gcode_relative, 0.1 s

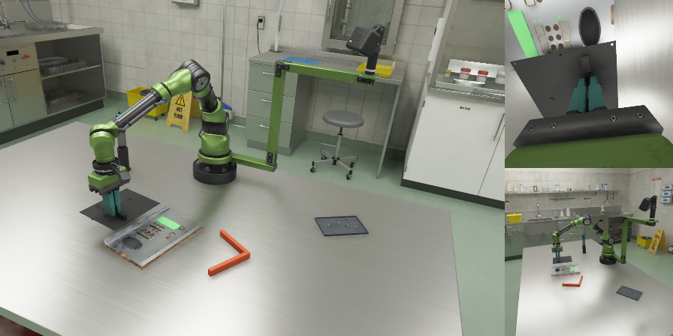R 473 -82 82, 0 5 -100, 99 -15 -1, 8. Camera 1200 601 703, -84 -31 -44, -38 92 7

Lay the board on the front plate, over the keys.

G91 G1 X1.3 Y18.3 Z-1.9 A0.0 B-0.3 C-0.7 S5.8
